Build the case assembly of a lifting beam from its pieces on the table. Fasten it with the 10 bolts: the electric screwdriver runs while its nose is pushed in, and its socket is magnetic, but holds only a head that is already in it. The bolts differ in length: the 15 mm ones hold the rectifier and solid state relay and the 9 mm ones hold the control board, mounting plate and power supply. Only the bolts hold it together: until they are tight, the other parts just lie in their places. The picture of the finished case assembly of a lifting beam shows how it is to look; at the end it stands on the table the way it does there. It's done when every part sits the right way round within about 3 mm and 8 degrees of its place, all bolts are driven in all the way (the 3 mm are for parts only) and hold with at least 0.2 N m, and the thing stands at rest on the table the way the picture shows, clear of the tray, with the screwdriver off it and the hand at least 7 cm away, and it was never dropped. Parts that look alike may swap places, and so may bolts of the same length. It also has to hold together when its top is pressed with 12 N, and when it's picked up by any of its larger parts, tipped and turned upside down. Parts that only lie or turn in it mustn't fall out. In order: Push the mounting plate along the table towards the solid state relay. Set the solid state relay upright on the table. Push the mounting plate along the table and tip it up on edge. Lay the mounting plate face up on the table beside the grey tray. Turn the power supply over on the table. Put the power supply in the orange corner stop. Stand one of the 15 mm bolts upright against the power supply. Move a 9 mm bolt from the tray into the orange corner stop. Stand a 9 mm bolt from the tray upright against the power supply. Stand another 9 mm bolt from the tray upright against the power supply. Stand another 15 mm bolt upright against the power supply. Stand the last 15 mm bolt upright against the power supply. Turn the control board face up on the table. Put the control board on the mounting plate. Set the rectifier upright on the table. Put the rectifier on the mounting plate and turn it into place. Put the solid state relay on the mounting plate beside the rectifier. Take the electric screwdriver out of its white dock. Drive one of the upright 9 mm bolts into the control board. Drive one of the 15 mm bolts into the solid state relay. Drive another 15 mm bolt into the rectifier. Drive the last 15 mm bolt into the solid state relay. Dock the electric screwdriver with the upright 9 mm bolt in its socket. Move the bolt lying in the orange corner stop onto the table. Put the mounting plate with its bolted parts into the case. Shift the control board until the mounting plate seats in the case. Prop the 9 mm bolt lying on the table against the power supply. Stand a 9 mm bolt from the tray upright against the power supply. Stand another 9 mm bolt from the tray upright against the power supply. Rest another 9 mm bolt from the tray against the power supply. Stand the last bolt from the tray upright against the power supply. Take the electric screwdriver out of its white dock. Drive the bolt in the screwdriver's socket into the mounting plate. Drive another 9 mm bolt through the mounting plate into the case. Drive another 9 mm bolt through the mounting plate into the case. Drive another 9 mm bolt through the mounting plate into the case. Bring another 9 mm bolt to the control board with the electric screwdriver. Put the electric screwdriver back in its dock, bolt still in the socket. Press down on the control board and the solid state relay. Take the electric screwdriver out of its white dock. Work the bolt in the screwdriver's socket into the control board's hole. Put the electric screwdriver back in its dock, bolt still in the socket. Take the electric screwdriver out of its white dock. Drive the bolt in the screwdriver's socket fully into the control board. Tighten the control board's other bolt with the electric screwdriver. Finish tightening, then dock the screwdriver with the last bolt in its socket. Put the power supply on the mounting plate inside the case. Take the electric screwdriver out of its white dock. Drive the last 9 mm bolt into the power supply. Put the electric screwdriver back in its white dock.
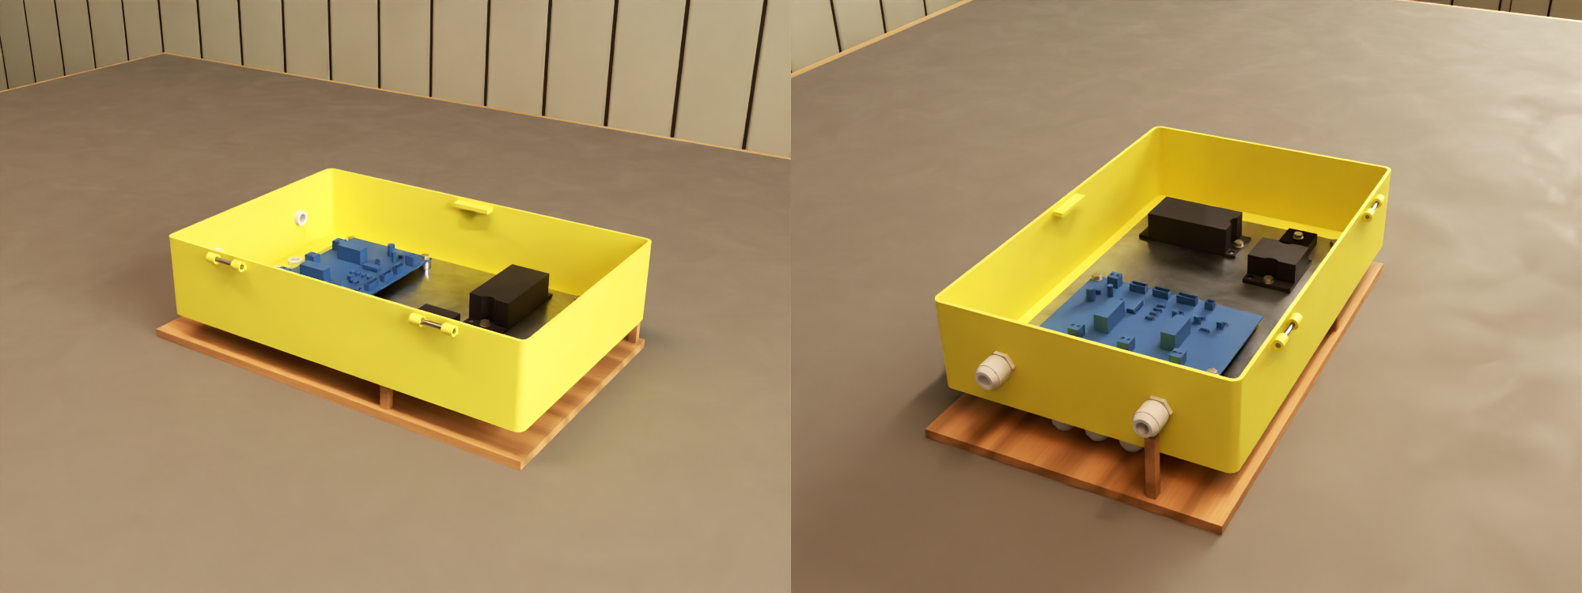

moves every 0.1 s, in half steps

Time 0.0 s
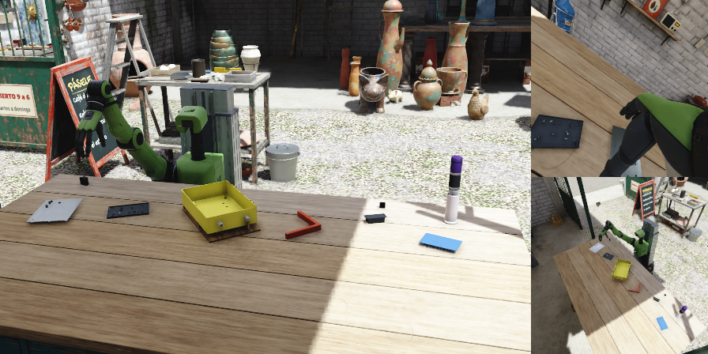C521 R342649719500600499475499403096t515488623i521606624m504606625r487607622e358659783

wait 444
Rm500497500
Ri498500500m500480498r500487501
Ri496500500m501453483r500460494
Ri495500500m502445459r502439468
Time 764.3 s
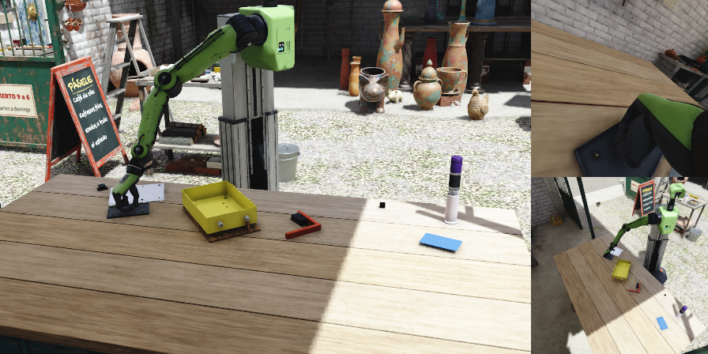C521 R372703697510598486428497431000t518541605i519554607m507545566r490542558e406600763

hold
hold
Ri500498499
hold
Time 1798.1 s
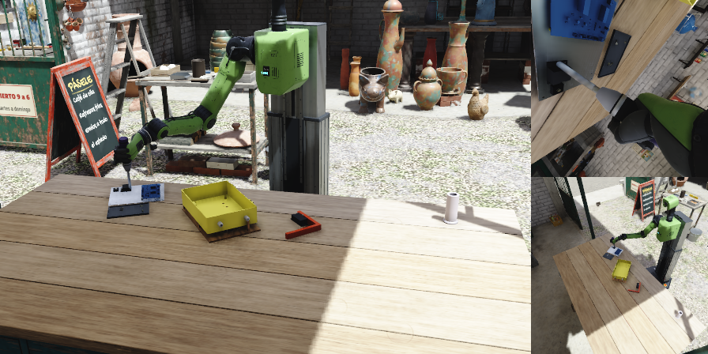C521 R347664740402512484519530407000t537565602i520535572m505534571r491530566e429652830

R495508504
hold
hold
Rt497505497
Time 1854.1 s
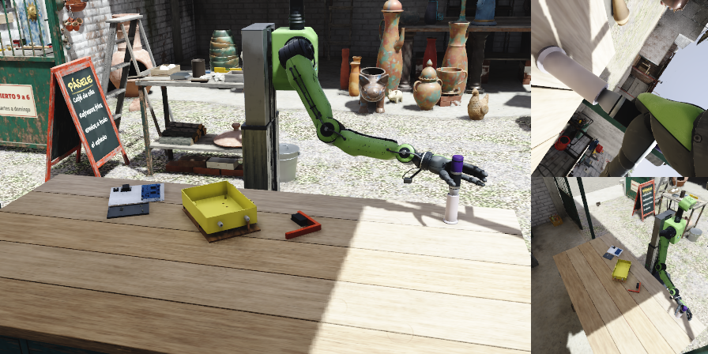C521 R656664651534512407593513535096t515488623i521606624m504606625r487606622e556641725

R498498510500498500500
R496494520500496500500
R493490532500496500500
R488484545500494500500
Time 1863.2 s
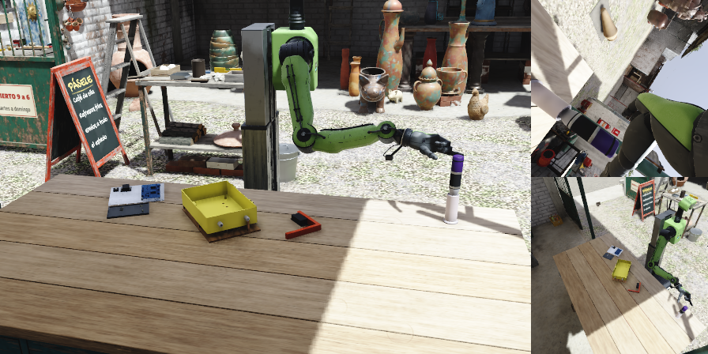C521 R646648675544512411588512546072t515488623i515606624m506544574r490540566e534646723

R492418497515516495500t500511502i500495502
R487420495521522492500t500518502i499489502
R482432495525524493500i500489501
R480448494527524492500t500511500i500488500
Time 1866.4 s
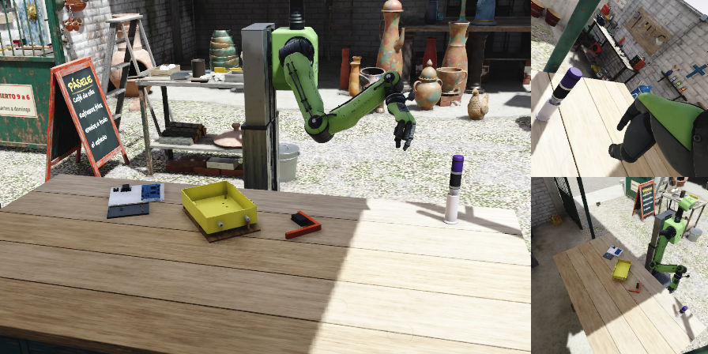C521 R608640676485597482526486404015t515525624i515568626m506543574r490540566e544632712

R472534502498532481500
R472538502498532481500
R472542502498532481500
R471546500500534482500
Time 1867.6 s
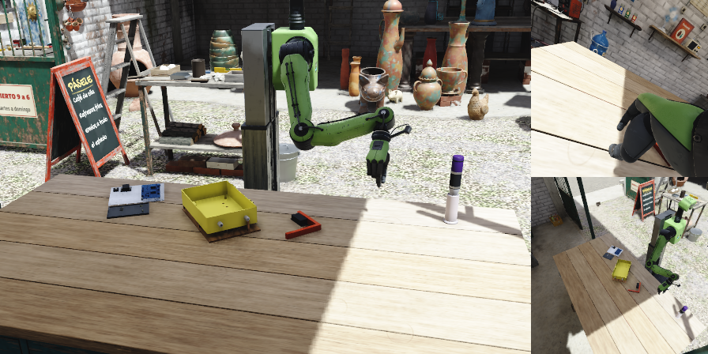C521 R592673675504599489451493413015t515525624i515568626m506543574r490540566e531641717

R488568499508520498500
R494558501505512497500
R497542499
R498522501
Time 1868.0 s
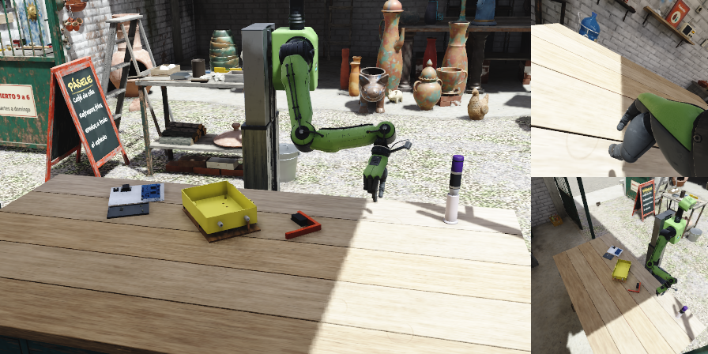C521 R591685675504600493443497418015t515525624i515568626m506543574r490540566e532644721

R500508500500500500500
hold
hold
hold
B500500499
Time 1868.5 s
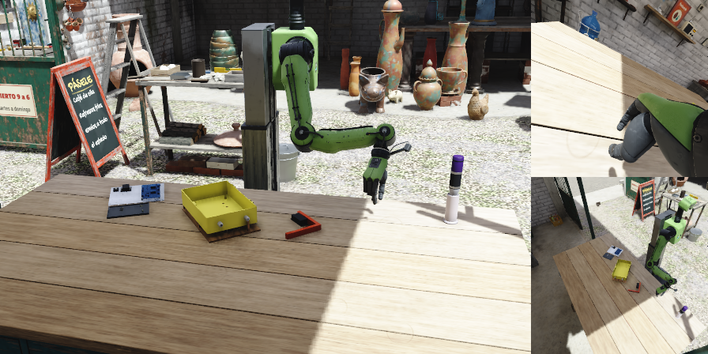C521 R591686675504600494443497418015t515525624i515568626m506543574r490540566e532644721

R497498499 B500500492
R485500492496504502500 B500500478
R465506483494510505500 B500500461
R450510477492514506500 B500500446
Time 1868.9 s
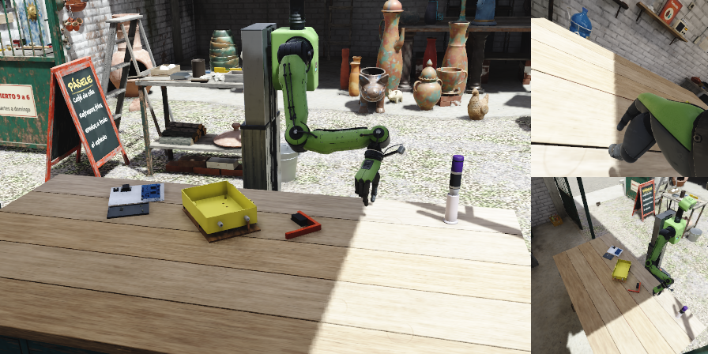C521 R579686670502600491436494423015t515525624i515568626m506543574r490540566e524643719

R446510479493514508500 B500500435
R451508486493514508500 B500500428
R463506493494510505500 B500500426
R477504498497506504500 B500500428
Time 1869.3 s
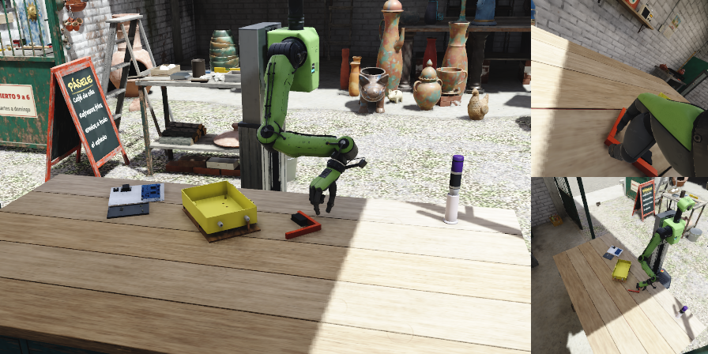C521 R543688660494599488419488443015t515525624i515568626m506543574r490540566e499642720

R491500500 B500500432
R506498499500498500500 B500500441
R522494500500494496500 B500500453
R538492502504490494500 B500500468
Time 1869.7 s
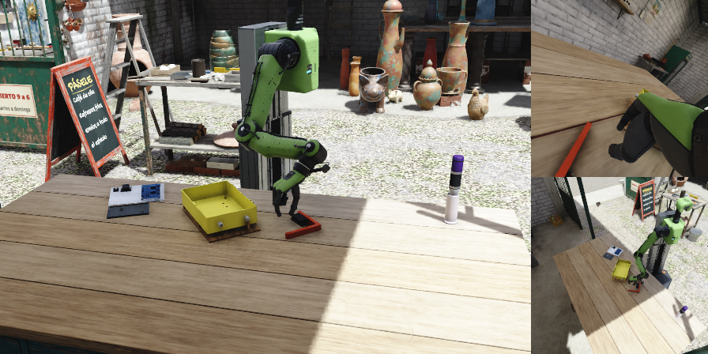C521 R510688658492599488409488460015t515525624i515568626m506543574r490540566e482642725

R551490500505488491500 B500500485
R559490499504486489500
R554490501505486491500
R538494500504490494500
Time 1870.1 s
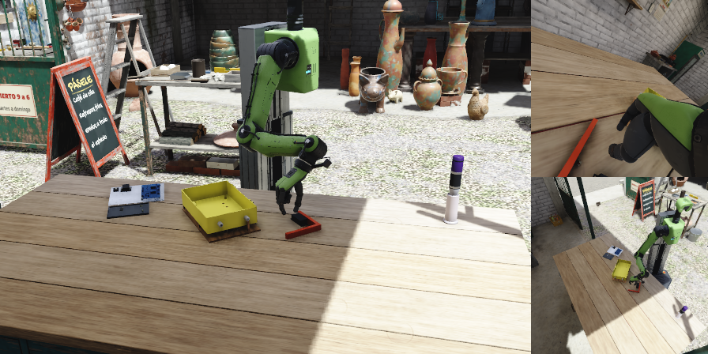C521 R516686658499600491412495453015t515525624i515568626m506543574r490540566e484644725

R518498500
R507500501
hold
hold
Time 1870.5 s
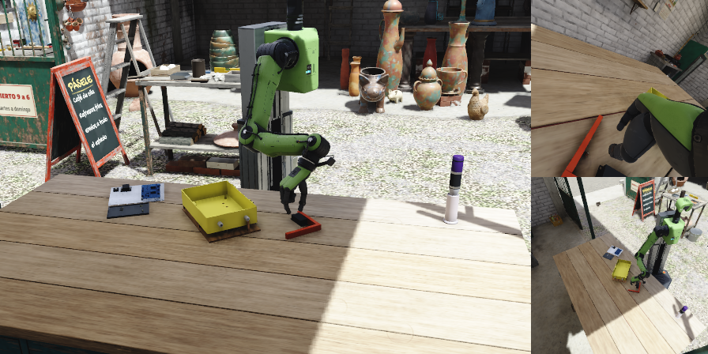C521 R519686659501600492413497452015t515525624i515568626m506543574r490540566e486644725

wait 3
R500500500500500500500
R500502500
R503516501501500497500
R503528501
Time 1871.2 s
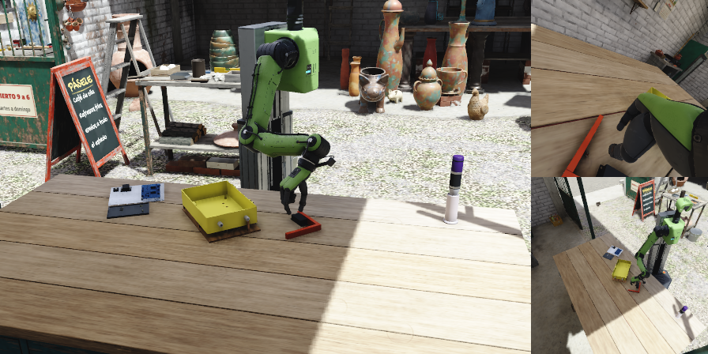C521 R519687659502600492412498452015t515525624i515568626m506543574r490540566e486644726

R503530501501498497500
R500522500
R500518500501500497500
R500514500
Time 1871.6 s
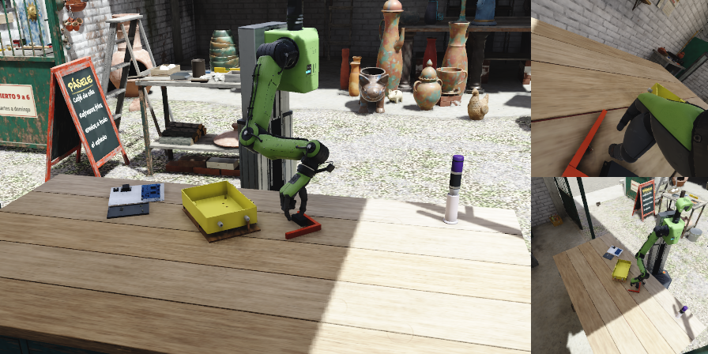C521 R519692659503600493413500451015t515525624i515568626m506543574r490540566e487645727

hold
R500502500
hold
hold
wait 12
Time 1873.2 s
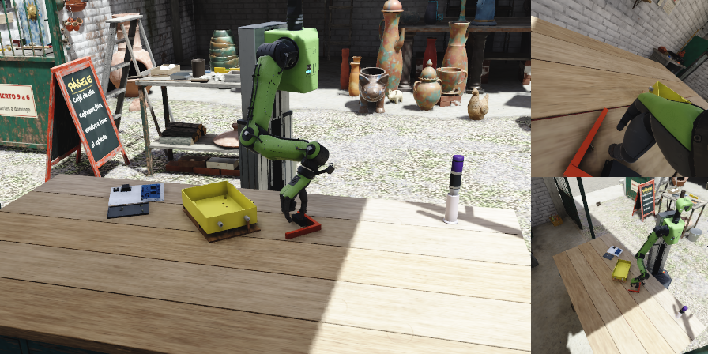C521 R520693659504600493413500451015t515525624i515568626m506543574r490540566e487646727

hold
hold
hold
hold
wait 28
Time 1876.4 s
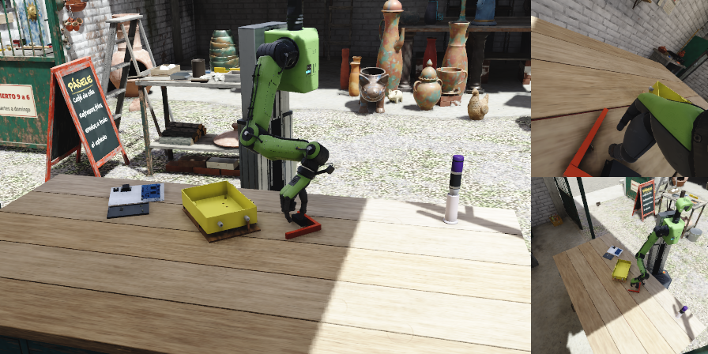C521 R520693659504600493413500451015t515525624i515568626m506543574r490540566e487646727

hold
hold
hold
hold
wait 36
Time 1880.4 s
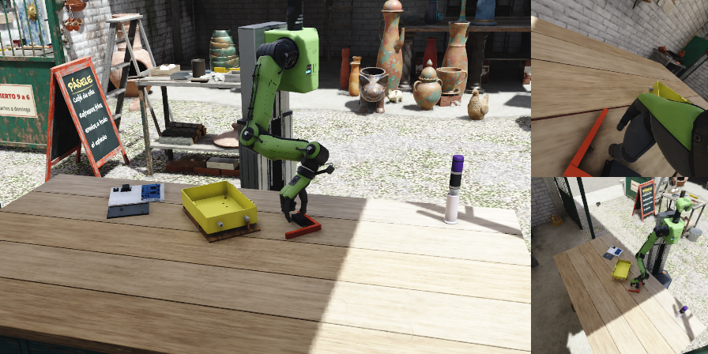C521 R520693659504600493413500451015t515525624i515568626m506543574r490540566e487646727

hold
hold
R504502498
R510508493501498497500
R517510490503498496500
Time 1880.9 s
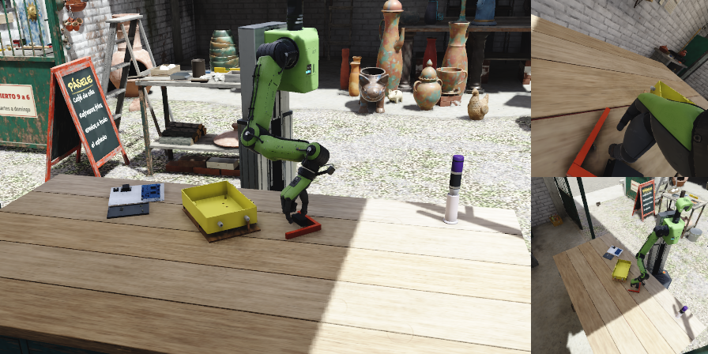C521 R521694658505600494413501451015t515525624i515568626m506543574r490540566e488646727

R521512488502498495500
R519512489502500495500
R519512489502500495500
R515508490
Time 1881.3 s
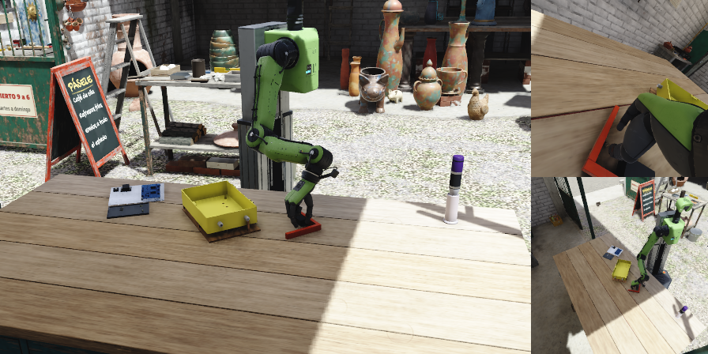C521 R525697655509600496413505450015t515525624i515568626m506543574r490540566e492646726

R508504494
hold
R500500500500500500500
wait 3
R502504499
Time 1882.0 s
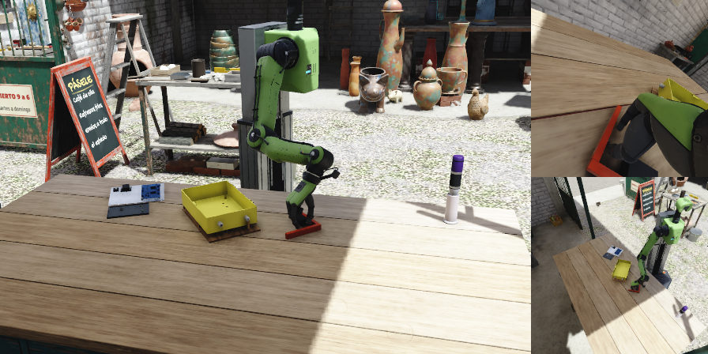C521 R526697655509600496413506450015t515525624i515568626m506543574r490540566e494646726

R503508496
R503508496
R501506497500500500500
R502506499
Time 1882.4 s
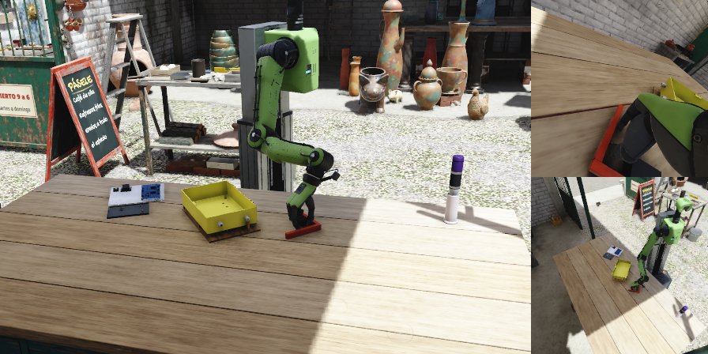C521 R526699654510599497413507450015t515525624i515568626m506543574r490540566e494646726

R500506500
R500508500500498500500
R500508500
R500508500500500500500
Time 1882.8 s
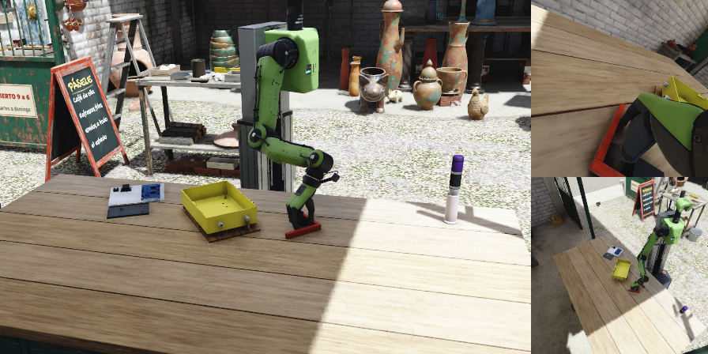C521 R526700654510599497414507450015t515525624i515568626m506543574r490540566e495646726

R500508500
hold
R500504500500500500500
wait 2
R503504501
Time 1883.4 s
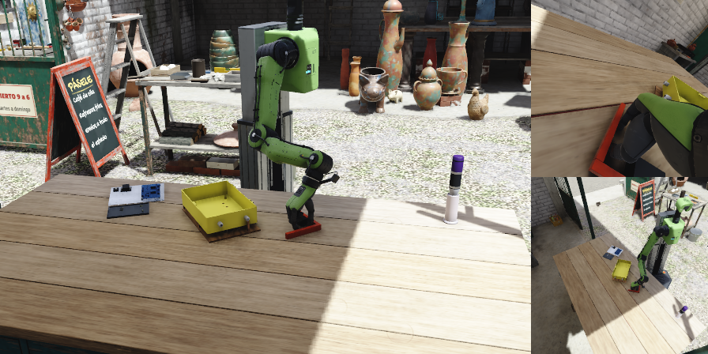C521 R526701654510599497414507450015t515525624i515568625m506543574r490540566e495646726

hold
R503502501i499501500
R501500502
hold
R500500500
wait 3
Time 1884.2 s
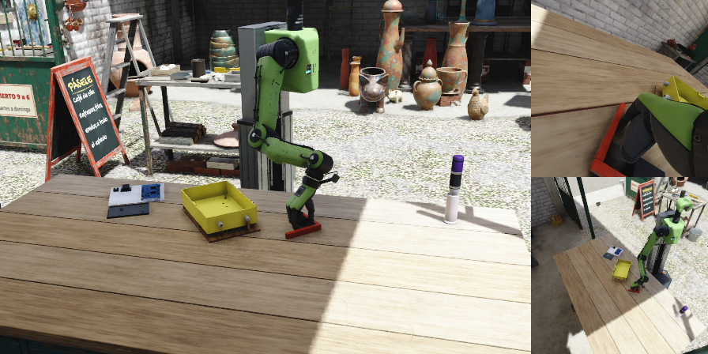C521 R526701654510599497414507450015t515525624i515568625m506543574r490540566e495647726

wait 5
Ri500501500
hold
hold
hold
Ri500499500
Rt501512497i502489497m500500499r500500499
Rt502526492i504475492m500500497r500500497
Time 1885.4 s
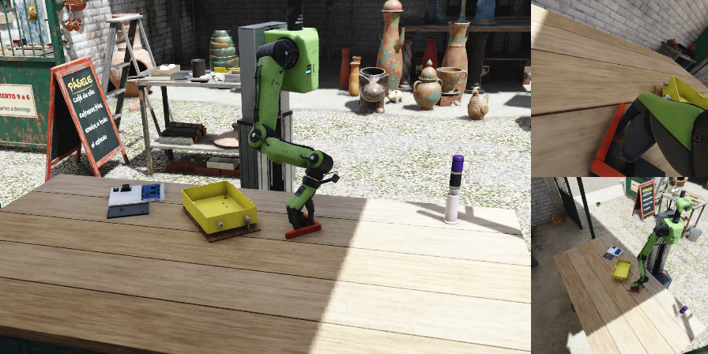C521 R526701654510599497414507450006t516532623i516562624m506543574r490540565e495646726

Rt504537484i506465484m500500497
Rt503527488i504475488m500500497r500500497
Rt498486505i497514505m500500502r500500503
Rt499488504i497512504m500500503
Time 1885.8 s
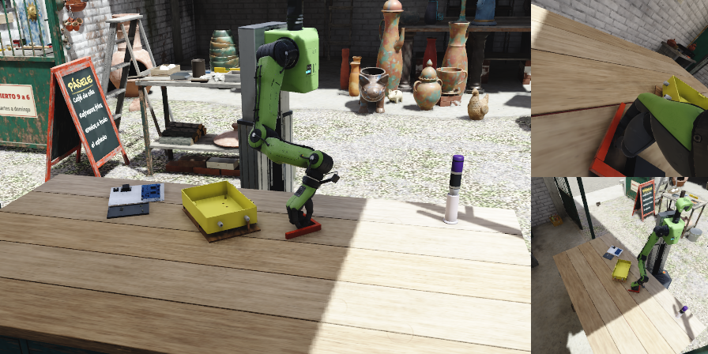C521 R526701654510599497414507450000t515539622i517556623m506543572r490540564e495647726

Ri498510504m500500502
Rt500498501i500502501m500500501
Rt501510498i501493498m500500499r500500499
Rt502521493i503482493m500500497r500500497
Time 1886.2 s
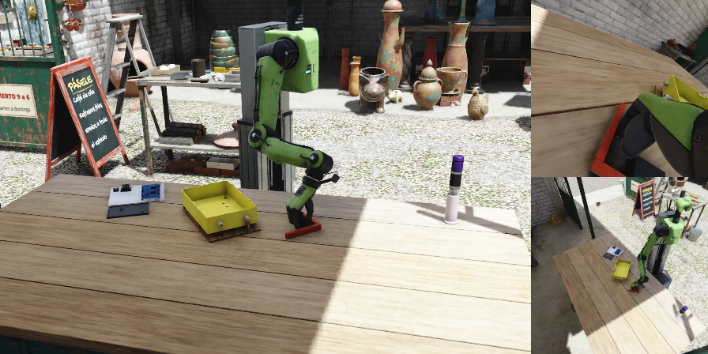C521 R526701654510599497414507450000t516538623i516558624m506543573r490540566e495647726

Rt503527489i504476489
Rt502518492i503484493m500500497r500500497
Rt502514494i502486494m500500497r500500497
Rm500500497
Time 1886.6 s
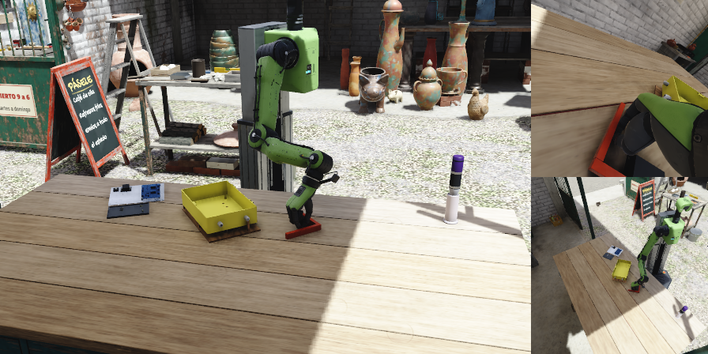C521 R526701654510599497414507450000t516544621i518553623m506544569r490540562e495647726

R502500499t503524487i503476486m500500497r500500497
Rt503524487i504477487m500500497r500501497
Rt503523488i504478488m500500497
Rt504521489i504479489m500500497r500501497
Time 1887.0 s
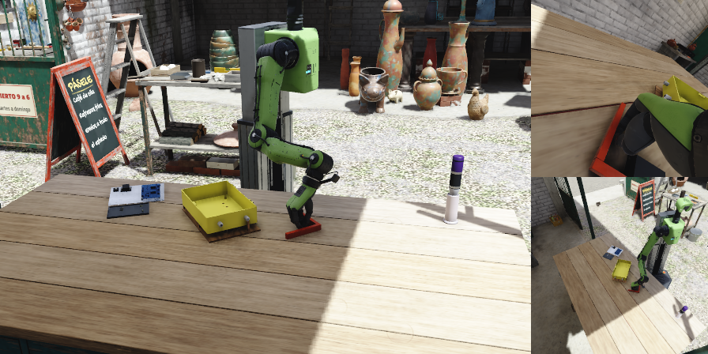C521 R526701654510599497414507450000t515545621i517553623m507544565r490541558e495647726

Rt504520490i504480490m500501498
Rt504519491i504481491m500501498r500501498
Rt503517492i503483492r500501499
Rt503516494i503484493r500501499
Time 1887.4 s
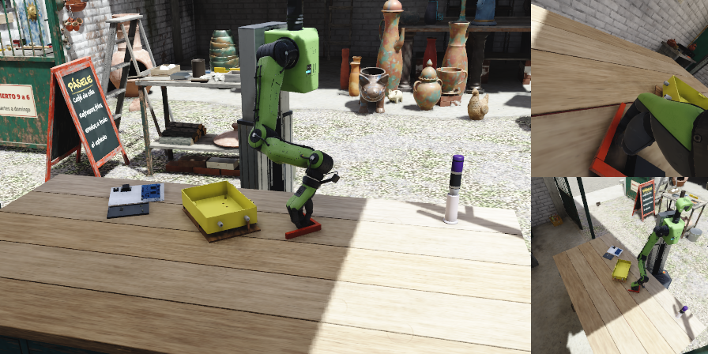C521 R526701654510599497414507450000t515545621i518553623m507545563r490542556e495647726

Rt502514495i502485494
Rt502512495i501487494r500501500
Rt500492502i498504502m500499511r500498510
Rt500492502
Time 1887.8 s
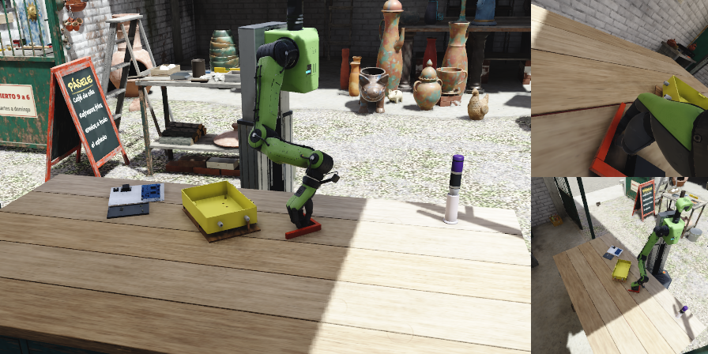C521 R526701654510599497414507450000t515542623i517555625m507543569r490541561e495647726

Rt500493502r500497507
Rt500502501i500497500r500500503
hold
Ri501495500
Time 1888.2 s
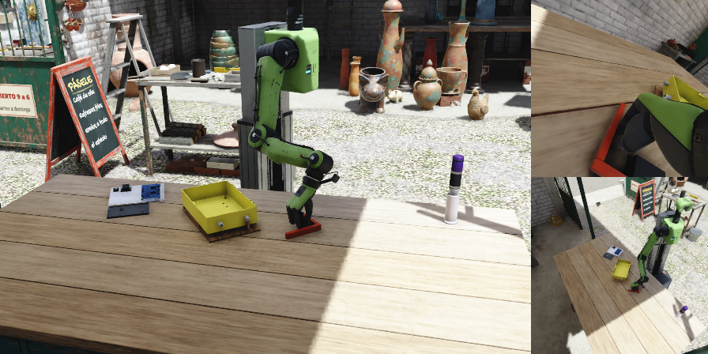C521 R526701654510599497414507450000t515540624i516554625m507544574r490540566e495647726

Rt501500500
Rt501504499i501496499r500500499
Rt501507497i501494497m500500497r500500497
hold
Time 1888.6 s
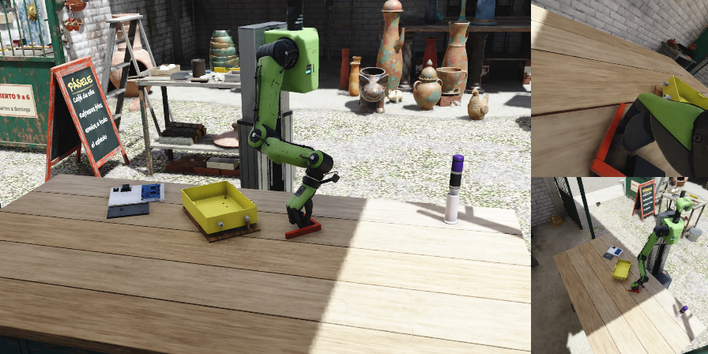C521 R526700654510599497414507450000t516543623i517551625m507544572r490541564e495646726

Rt500507498i501495498m500500497r500500497
Ri501494498m500500497r500500497
Rt500507498m500500497
Rm500500497r500500497
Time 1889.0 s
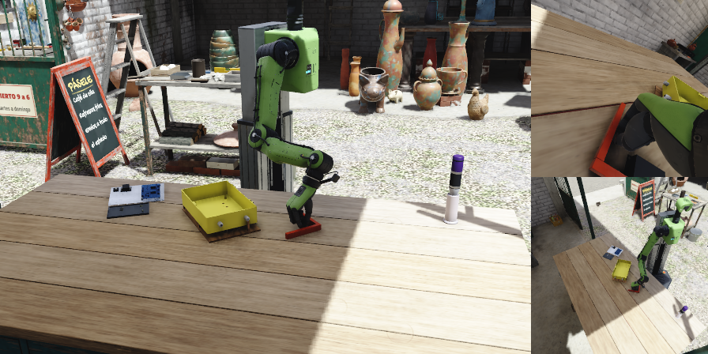C521 R526700654510599497414507450000t516543624i517551625m507544568r490541561e495646726

Rm500500497
Rm500500497r500501497
R499500503m500500497r500501497
R496500506m500500497
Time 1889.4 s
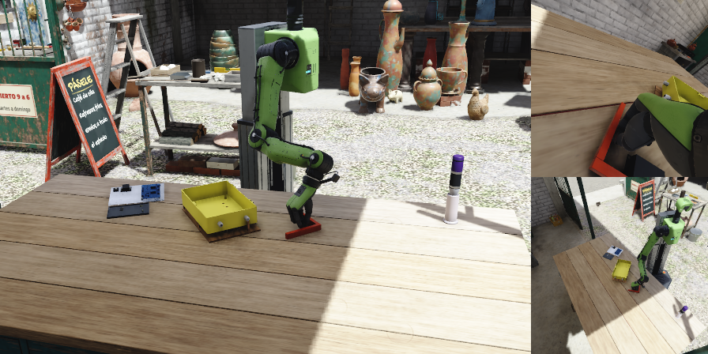C521 R526700654510599497414507450000t515544623i517551625m507544565r490542557e495647726

R494502507m500501498r500501498
R493502508
R491502509499500503500m500501499r500501499
R489502510
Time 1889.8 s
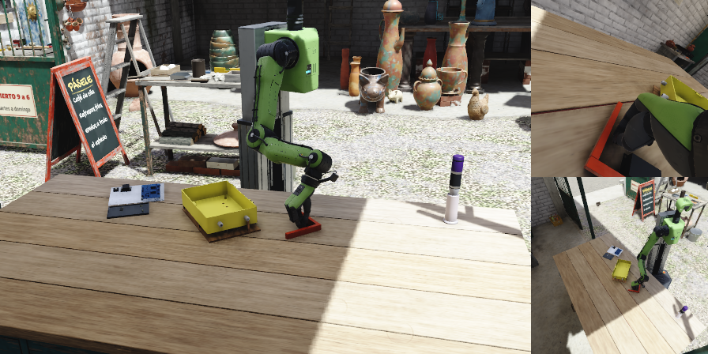C521 R524700656509599496414506450000t515544623i517551625m507545563r490543556e493647727

R487502506499502503500
R486502504499502503500
R485500501
R484500499499500503500
